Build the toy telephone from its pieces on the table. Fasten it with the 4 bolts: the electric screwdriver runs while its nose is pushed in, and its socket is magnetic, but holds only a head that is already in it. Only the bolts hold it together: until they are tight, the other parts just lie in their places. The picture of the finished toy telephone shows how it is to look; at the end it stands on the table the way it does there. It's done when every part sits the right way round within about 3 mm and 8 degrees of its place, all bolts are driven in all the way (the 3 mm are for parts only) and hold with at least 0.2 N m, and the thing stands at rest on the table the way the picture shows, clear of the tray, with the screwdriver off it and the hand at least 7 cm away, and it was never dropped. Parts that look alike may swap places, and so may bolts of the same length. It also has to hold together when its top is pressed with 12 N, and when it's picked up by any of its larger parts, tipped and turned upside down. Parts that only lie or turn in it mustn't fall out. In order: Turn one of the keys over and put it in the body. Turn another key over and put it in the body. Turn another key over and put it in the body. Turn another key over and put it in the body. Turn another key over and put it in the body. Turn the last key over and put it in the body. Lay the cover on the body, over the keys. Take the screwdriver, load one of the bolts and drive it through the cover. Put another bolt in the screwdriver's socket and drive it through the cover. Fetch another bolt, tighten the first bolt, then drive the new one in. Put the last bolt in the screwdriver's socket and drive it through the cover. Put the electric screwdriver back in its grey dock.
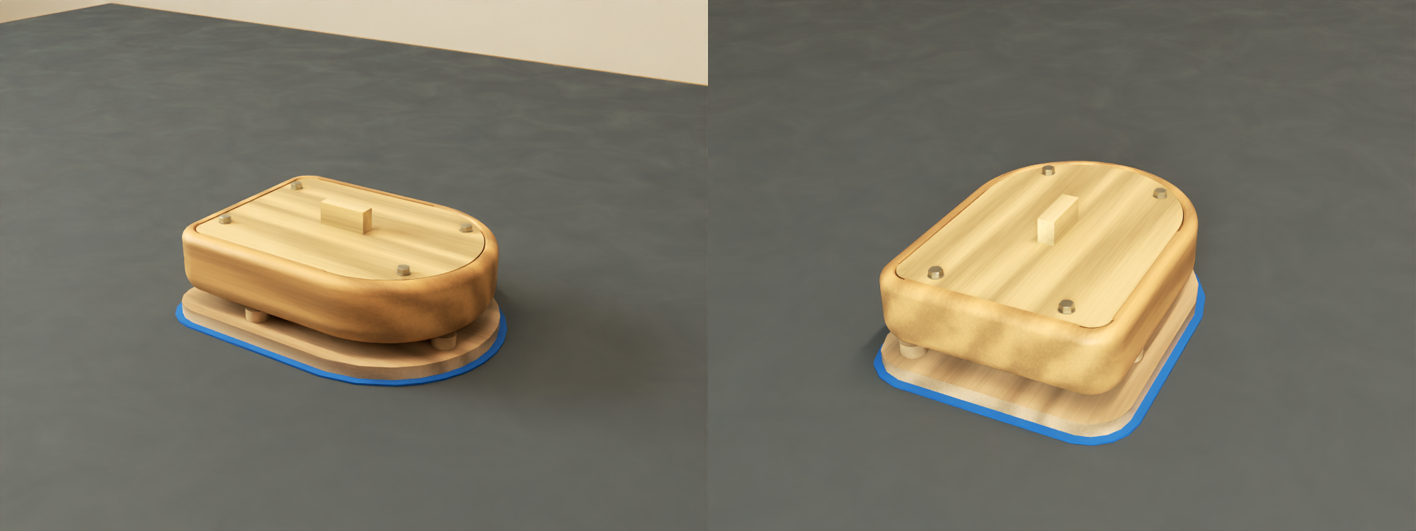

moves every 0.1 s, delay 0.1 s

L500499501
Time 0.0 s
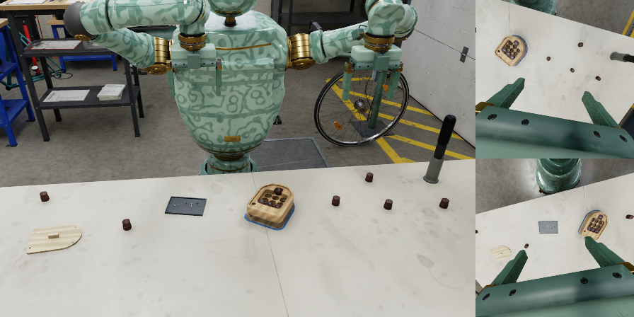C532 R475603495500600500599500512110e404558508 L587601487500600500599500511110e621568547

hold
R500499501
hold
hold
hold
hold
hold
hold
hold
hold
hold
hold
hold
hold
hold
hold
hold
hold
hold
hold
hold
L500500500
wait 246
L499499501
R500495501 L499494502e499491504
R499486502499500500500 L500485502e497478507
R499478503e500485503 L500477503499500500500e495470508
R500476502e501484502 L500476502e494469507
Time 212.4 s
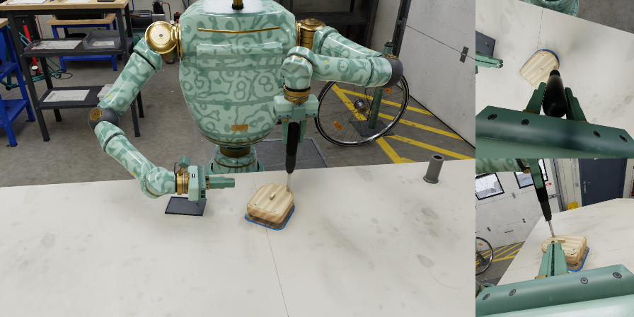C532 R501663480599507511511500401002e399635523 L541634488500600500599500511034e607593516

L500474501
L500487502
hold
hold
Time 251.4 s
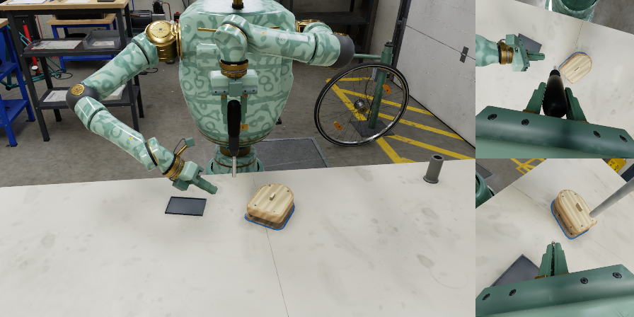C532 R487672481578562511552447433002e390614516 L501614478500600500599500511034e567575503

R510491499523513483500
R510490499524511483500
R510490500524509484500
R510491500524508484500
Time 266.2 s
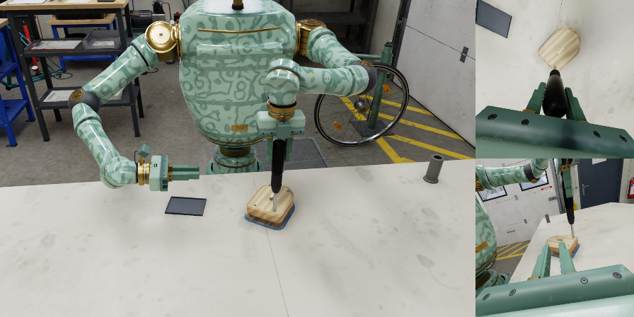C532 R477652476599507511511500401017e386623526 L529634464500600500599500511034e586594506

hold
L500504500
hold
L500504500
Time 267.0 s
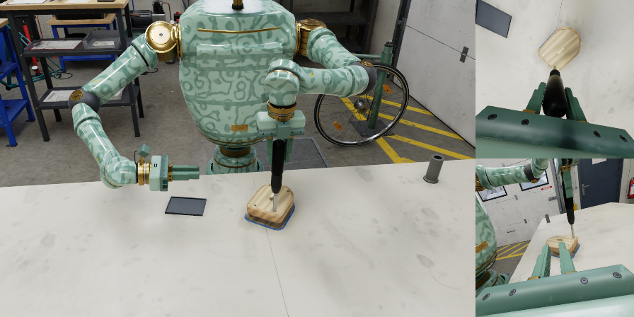C532 R477652476599507511511500401017e386623526 L529634464500600500599500511034e586594506

hold
hold
hold
L500494500
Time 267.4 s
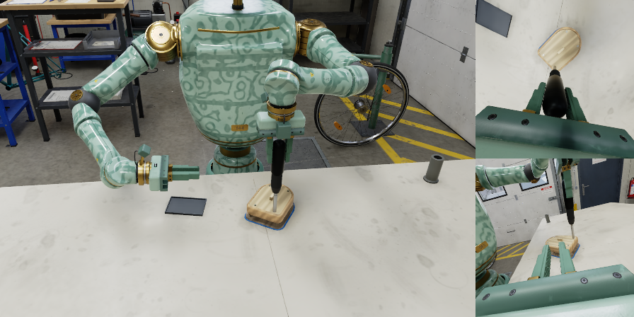C532 R477652476599507511511500401017e386623526 L529634464500600500599500512034e586594506

L500476500
L500472500
L500482501
hold
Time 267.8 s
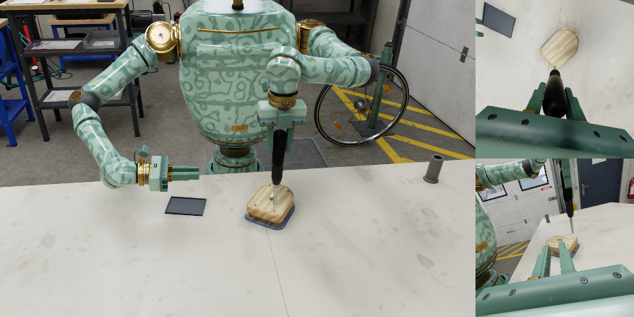C532 R477652476599507511511500401017e386623526 L529626464500600500599500511034e586588505

hold
hold
hold
hold
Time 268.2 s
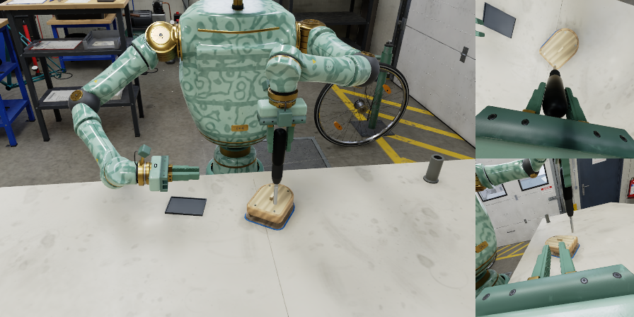C532 R477652476599507511511500401017e386623526 L529626464500600500599500511034e586588505

hold
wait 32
L500497501
L502495502
L507493504
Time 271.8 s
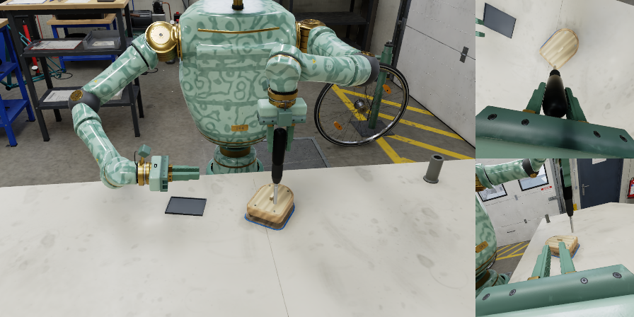C532 R477652475599507511511500401017e386623526 L529626464500600500599500511034e586587505

L516491507e515498505
L526490511
L535492515
L543493518
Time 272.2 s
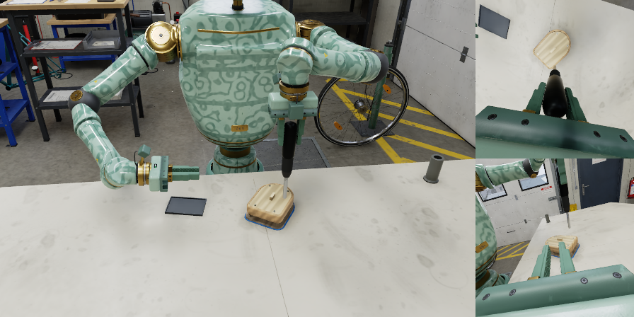C532 R477652475599507511512500401017e386623526 L538623467500600500599500511034e593586508

L546494520e540500523
L547494520
L547495520
L547494520
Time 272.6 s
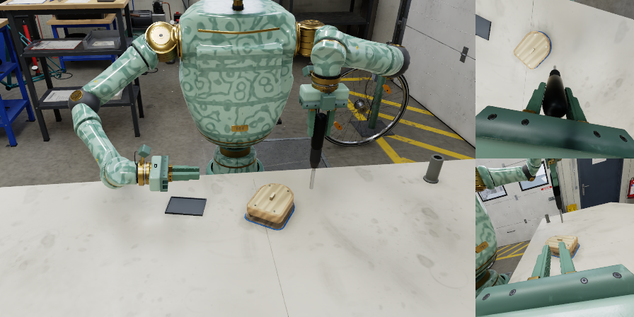C532 R477652475599507511511500401017e385623526 L558621476500600500599500511034e611586518

L548495520
L549495520e530503535
L548496521
L548496521
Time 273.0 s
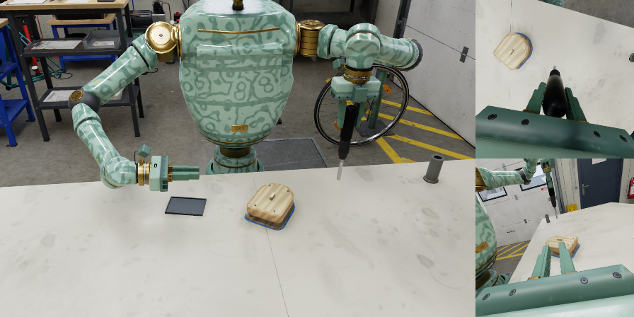C532 R477652476599507511511500401017e385623526 L579619484500600500599500511034e625586533

L549495521
L549495521
L548496520
L548496520
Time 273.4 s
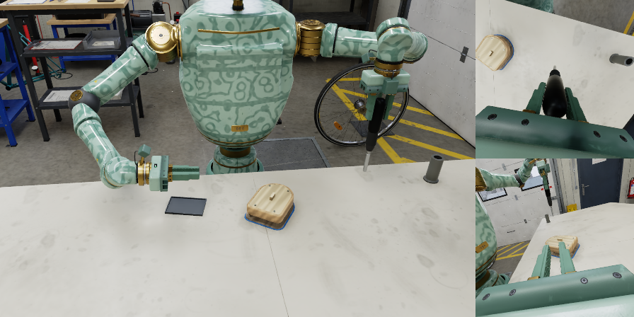C532 R477652476599507511511500401017e385623526 L601618494500600500599500511034e635586550

L549495521
L549494522
L549495521
L548496521
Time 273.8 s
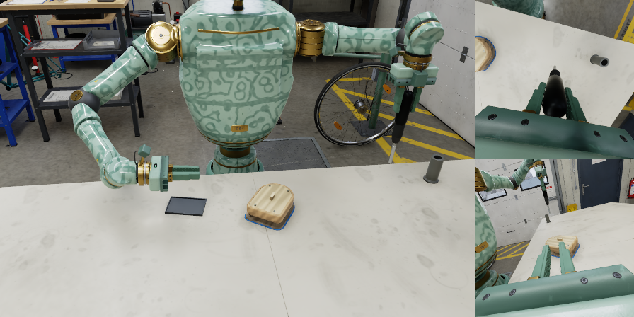C532 R477652476599507511511500401017e385623526 L622616503500600500599500511034e640585567

L548495521
L547494520
L546495520
L543497518
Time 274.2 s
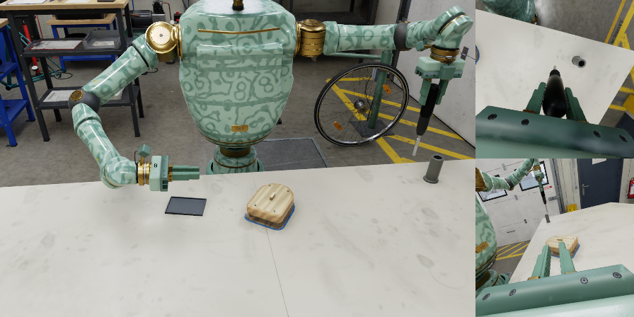C532 R477652476599507511511500401017e385623526 L643615512499600500599501511034e641585578

L538498516
L533500514
L529502512
L524506509
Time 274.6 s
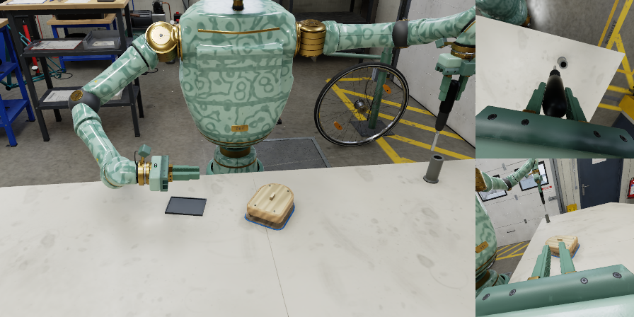C532 R477652476599507511511500401017e385623526 L660615518499600500599501511034e641584583

L517512507
L511517505
L505522502
L501525501
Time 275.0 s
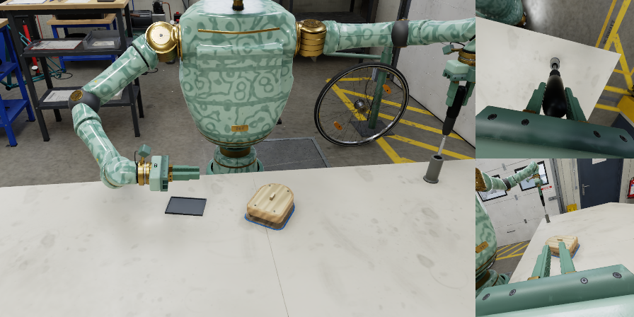C532 R477652476599507511511500401017e385623526 L667621521500600500599500511034e641584586

L499527500
L499526500
L499523500
L498519500
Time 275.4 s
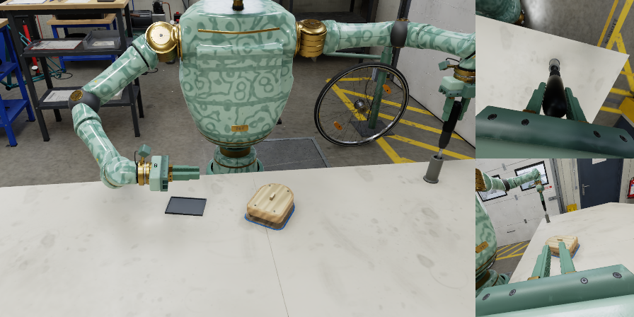C532 R477652476599507511511500401017e385623526 L667634521500600500599500511034e641584588

L498514501
L499511502
L499509501
L499507500
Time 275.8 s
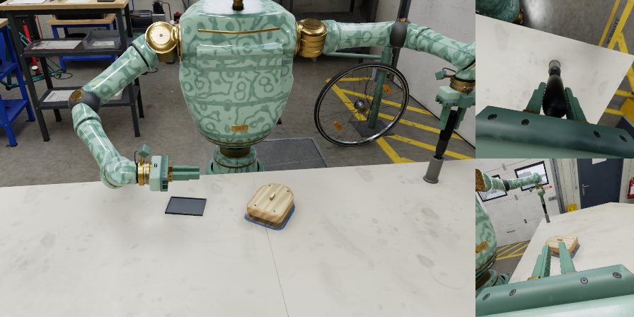C532 R477652476599507511511500401017e385623526 L667641521500600500599500511034e640585588

L499506500
L499505500
L499503500
L500501501
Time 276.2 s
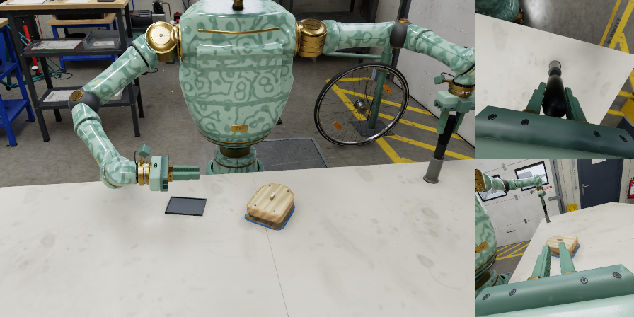C532 R477652476599507511511500401017e385623526 L666644521500600500599500511034e641585588

hold
hold
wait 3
L500501500500500500525
hold
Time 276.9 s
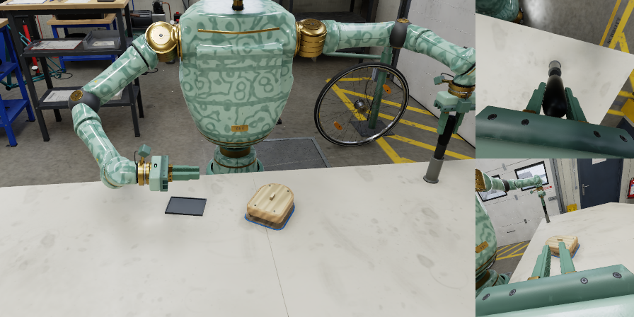C532 R477652476599507511511500401017e385623526 L666644521500600500599500511034e641585588

hold
hold
L499499501
hold
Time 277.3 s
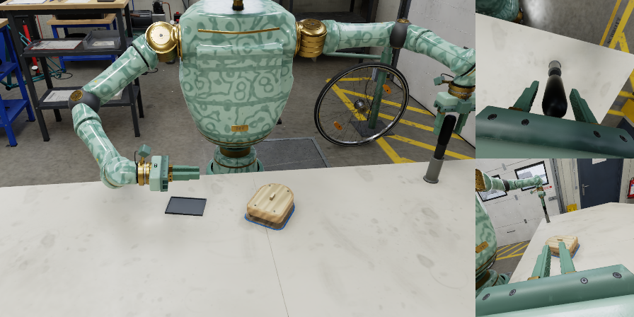C532 R477652476599507511512500401017e385623526 L666644521500600500599500511059e641585588

L500497501
L500493500
L500486500
L500479501
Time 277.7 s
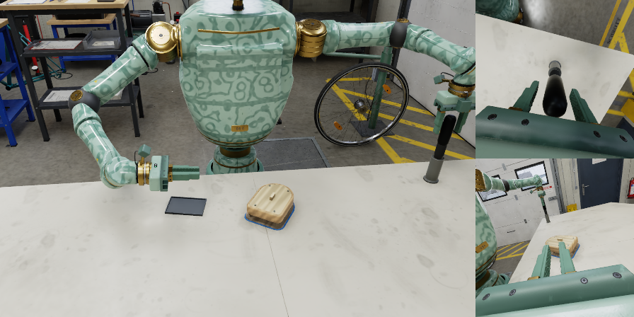C532 R477652476599507511511500401017e385623526 L666643521500600500599500511059e641585589

L500472501
L500466500
L500465500
L500469500
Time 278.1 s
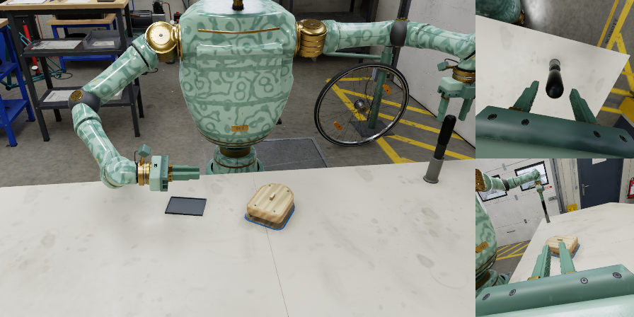C532 R477652476599507511511500401017e385623526 L666631521500600500599500511059e640584588

L500476500
L499484500
L499491500
L500496500
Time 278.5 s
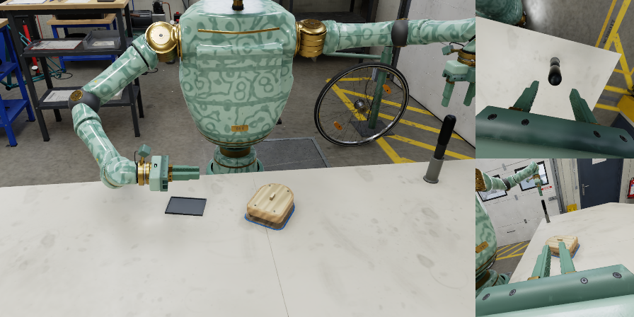C532 R477652476599507511511500401017e385623526 L666620521500600500599500511059e641584586

hold
hold
hold
hold
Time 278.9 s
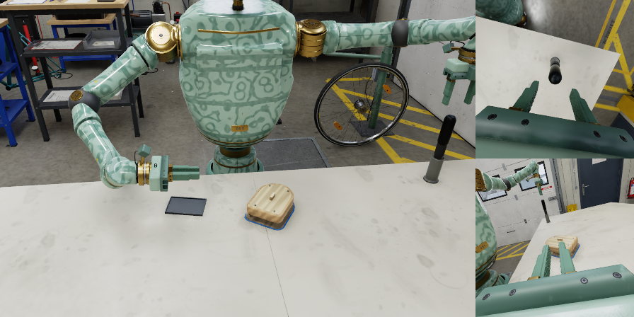C532 R477652476599507511511500401017e385623526 L666619521500600500599500511059e641584586

hold
hold
hold
hold
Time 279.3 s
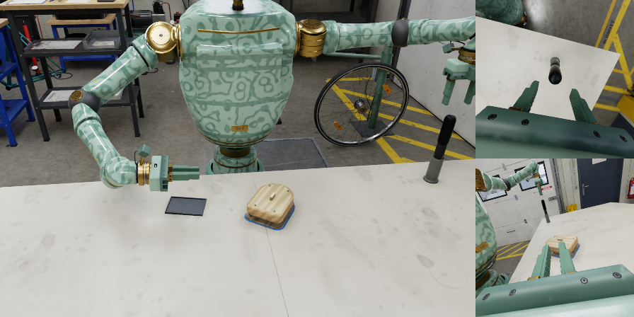C532 R477652476599507511511500401017e385623526 L666619521500600500599500511059e641584586

hold
hold
hold
hold
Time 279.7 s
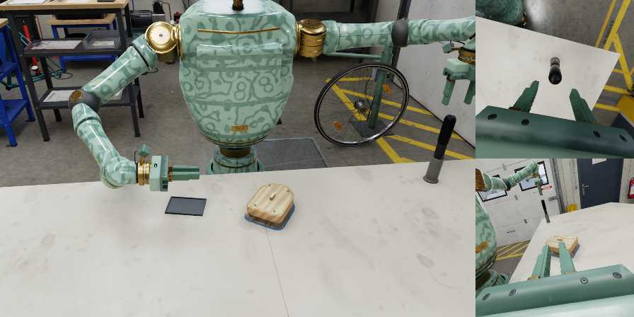C532 R477652476599507511511500401017e385623526 L666619521500600500599500511059e641584586

done
